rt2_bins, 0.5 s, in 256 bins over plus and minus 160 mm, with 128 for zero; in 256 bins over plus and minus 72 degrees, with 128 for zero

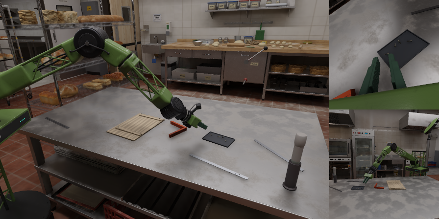R 1209 29 63, 75 30 -59, 37 -93 0, 22. Base. Camera 972 -1020 601, 2 93 -38, 100 -3 -3

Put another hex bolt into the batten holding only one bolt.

0 185 115 116 133 118 110 201 128 128 128
